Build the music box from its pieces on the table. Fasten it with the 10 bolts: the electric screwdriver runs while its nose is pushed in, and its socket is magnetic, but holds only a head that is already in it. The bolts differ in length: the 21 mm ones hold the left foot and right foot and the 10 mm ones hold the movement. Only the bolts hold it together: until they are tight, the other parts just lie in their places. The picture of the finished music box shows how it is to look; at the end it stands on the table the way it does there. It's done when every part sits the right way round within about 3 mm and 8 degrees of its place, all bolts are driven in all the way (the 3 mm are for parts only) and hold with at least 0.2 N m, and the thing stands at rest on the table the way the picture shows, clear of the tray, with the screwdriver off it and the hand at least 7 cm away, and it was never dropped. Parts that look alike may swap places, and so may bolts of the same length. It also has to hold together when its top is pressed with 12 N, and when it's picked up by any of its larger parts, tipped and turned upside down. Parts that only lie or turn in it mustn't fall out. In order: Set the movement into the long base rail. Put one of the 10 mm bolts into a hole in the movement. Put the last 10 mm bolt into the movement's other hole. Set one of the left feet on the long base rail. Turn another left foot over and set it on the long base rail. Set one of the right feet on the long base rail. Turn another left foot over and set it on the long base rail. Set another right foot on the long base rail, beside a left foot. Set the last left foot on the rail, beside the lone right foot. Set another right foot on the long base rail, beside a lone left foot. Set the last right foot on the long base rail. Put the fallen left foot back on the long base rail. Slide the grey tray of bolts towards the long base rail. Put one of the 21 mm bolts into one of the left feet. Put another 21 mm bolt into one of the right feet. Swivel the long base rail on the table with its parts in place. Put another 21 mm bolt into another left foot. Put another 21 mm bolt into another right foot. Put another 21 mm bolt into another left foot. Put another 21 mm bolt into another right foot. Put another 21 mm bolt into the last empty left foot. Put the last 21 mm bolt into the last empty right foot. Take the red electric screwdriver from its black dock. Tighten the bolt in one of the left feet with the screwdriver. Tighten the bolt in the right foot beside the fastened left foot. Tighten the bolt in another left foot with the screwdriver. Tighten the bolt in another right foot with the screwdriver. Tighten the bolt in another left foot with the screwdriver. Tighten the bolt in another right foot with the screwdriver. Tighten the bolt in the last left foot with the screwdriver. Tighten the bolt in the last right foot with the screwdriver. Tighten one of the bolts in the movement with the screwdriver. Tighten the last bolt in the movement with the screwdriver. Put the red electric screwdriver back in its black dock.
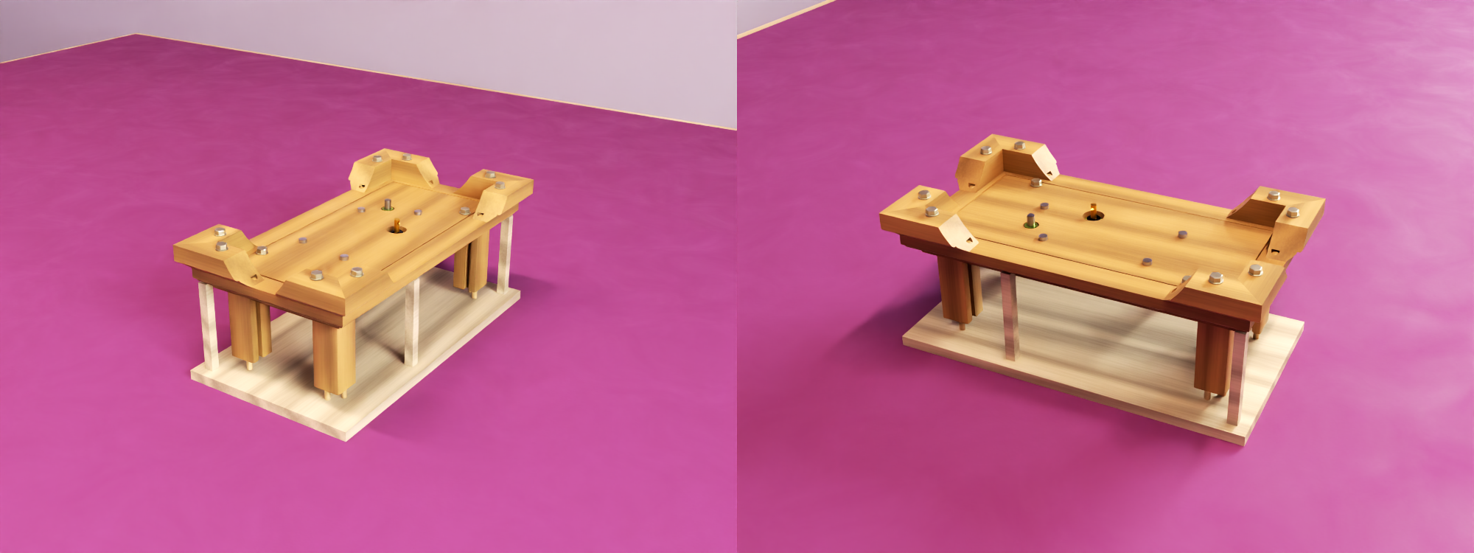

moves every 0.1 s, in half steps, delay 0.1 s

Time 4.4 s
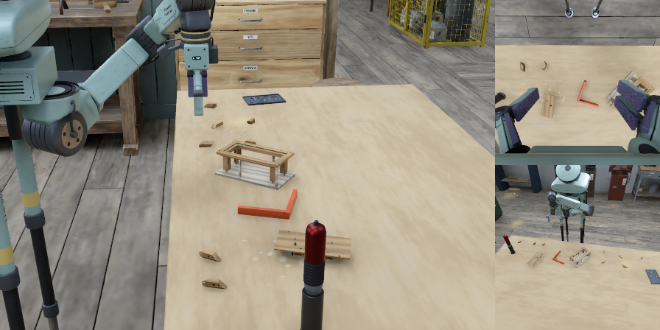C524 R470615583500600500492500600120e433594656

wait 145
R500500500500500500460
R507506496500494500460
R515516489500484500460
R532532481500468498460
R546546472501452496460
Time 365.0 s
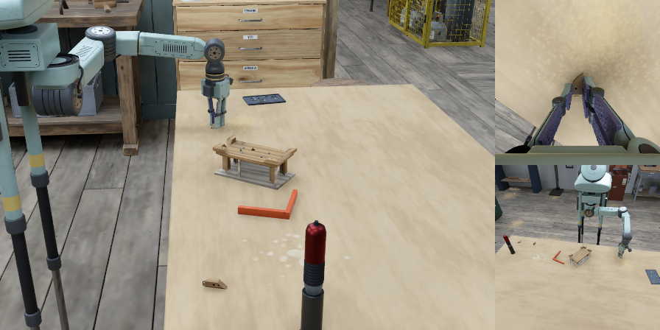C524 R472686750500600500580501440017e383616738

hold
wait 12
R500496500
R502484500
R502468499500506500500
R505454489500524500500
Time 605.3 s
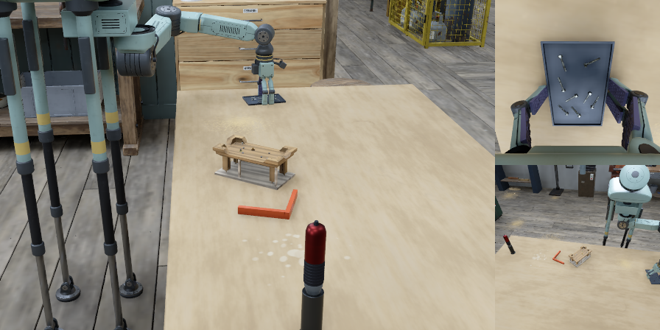C524 R516689823500600500524500403096e426616831

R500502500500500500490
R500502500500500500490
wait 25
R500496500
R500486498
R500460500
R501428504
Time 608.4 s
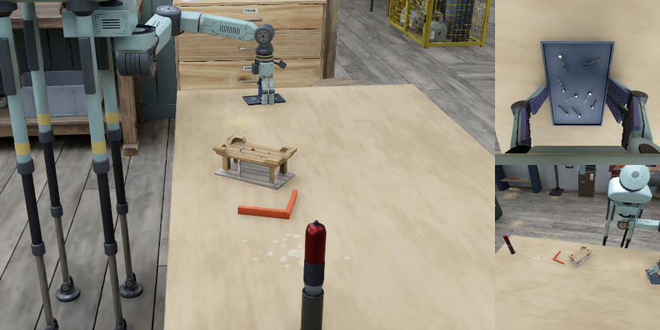C524 R516687823500600500524500403096e426615831

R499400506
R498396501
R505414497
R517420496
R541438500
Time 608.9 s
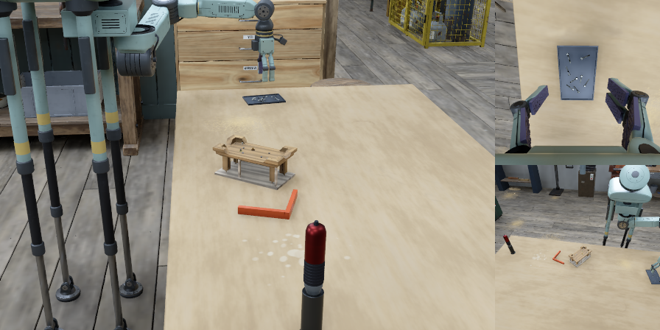C524 R517662823500600500524500403092e427603828

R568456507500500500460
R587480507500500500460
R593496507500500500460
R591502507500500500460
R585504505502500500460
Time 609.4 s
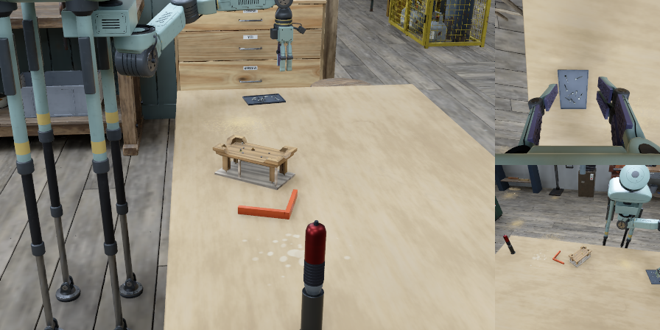C524 R538656825500600499524499403059e448604820

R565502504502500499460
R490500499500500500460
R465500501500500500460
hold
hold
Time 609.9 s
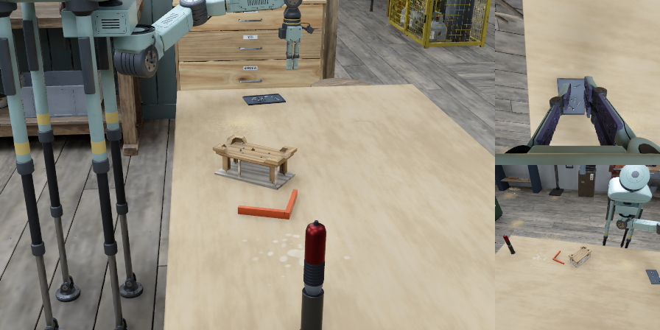C524 R541656825500600499523499403014e451604819

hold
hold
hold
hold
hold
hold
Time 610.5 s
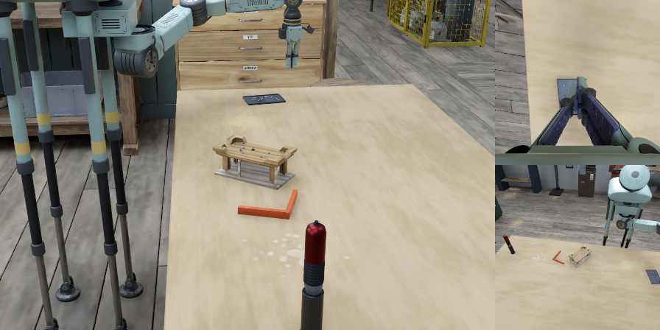C524 R541656825499600499523499403000e451604819

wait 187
R500500500500500500540
R492506500500500500540
R484514498500500500540
R466530498500500500540
R450544496500500500540
R435556496500500500540
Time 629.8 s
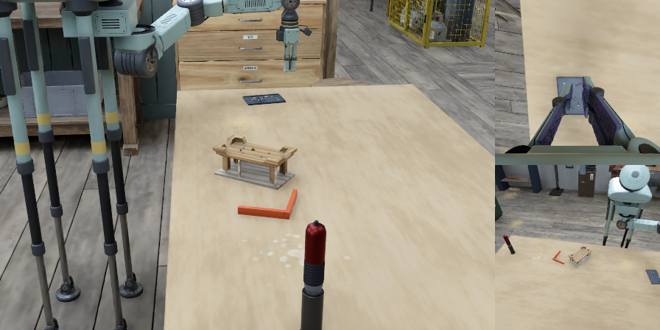C524 R536661825499600500524500403026e444605823

R429558495500500500540
R429558495500498500540
R434554494500498500540
R452540496500500500540
R468526496498500500540
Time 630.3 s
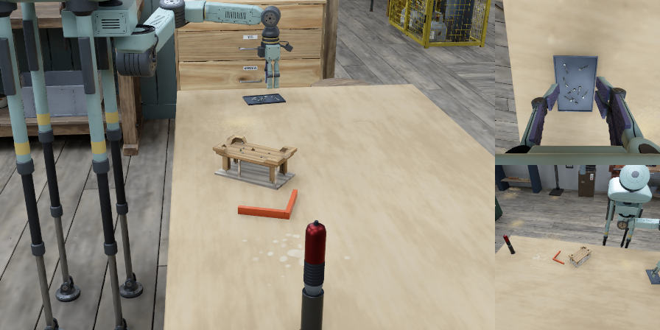C524 R518675823500600501524501403071e427609829

R484512498498500501537
hold
hold
R500500498500500500500
hold
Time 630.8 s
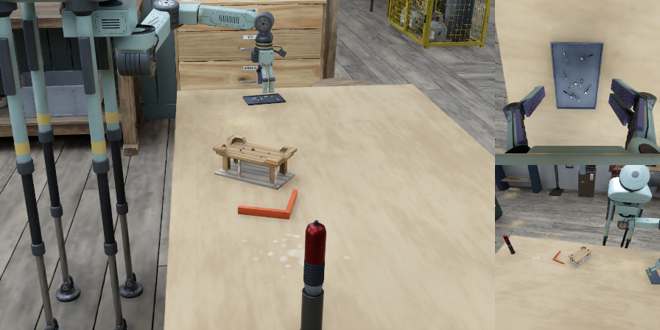C524 R515677823500600500524500403113e426610830

R500500500
hold
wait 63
R500504500500500500496
R501512502
R501524502
